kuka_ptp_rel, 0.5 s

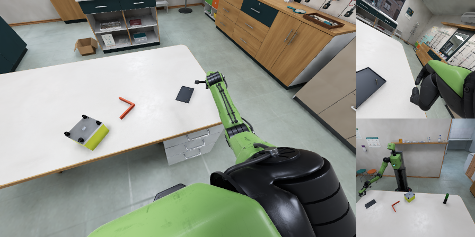R joints 27 28 77 -58 32, 644 -446 866, 23 -14 -96, 79 -55 27, 1, tips 18 35 107, 19 59 108, 6 43 74, -10 40 66. Torso joints 691. Base. Head -22 56. Camera 116 -27 1435, 52 -21 -83, -38 -93 0

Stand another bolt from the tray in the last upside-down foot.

PTP_REL {A1 6.62, A2 -10.49, A3 -9.49, A4 -8.04, A5 -14.93}
